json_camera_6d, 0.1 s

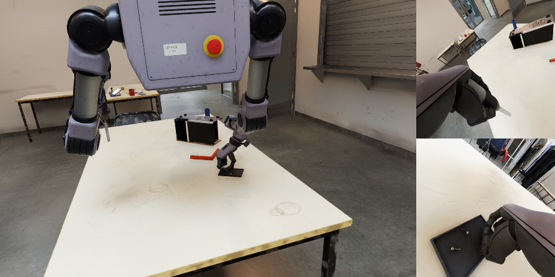R 91 160 1314, 11 95 30, -98 15 -12, 0, tips 16 40 107, 21 52 108, 5 44 66, -12 42 58, -27 39 53. L -453 -122 1141, 8 94 32, 20 30 -93, 25, tips 15 -20 124, 22 -61 125, 5 -59 125, -12 -43 56, -28 -40 51. Base. Camera 591, -7 -94 -33
{"right": {"position": [0.091, 0.160, 1.314], "rotation": [0.159, 0.286, -0.945, -0.981, 0.153, -0.119], "gripper": 0.000, "thumb": [0.016, 0.040, 0.107], "index": [0.021, 0.052, 0.108], "middle": [0.005, 0.044, 0.066], "ring": [-0.012, 0.042, 0.058], "little": [-0.027, 0.039, 0.053]}, "left": {"position": [-0.453, -0.122, 1.141], "rotation": [0.977, -0.135, 0.163, 0.197, 0.305, -0.932], "gripper": 0.025, "thumb": [0.015, -0.020, 0.124], "index": [0.022, -0.061, 0.125], "middle": [0.005, -0.059, 0.125], "ring": [-0.012, -0.043, 0.056], "little": [-0.028, -0.040, 0.051]}, "base": [0.000, 0.000, 0.000]}

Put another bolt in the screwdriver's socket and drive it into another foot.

{"right": {"position": [0.091, 0.156, 1.314], "rotation": [0.159, 0.287, -0.945, -0.981, 0.153, -0.119], "gripper": 0.000, "thumb": [0.017, 0.042, 0.107], "index": [0.021, 0.050, 0.107], "middle": [0.005, 0.044, 0.066], "ring": [-0.012, 0.042, 0.058], "little": [-0.027, 0.039, 0.053]}, "left": {"position": [-0.453, -0.123, 1.140], "rotation": [0.977, -0.135, 0.163, 0.197, 0.305, -0.932], "gripper": 0.010, "thumb": [0.020, -0.061, 0.108], "index": [0.020, -0.040, 0.116], "middle": [0.005, -0.041, 0.116], "ring": [-0.012, -0.043, 0.056], "little": [-0.027, -0.040, 0.051]}, "base": [0.000, 0.000, 0.000]}
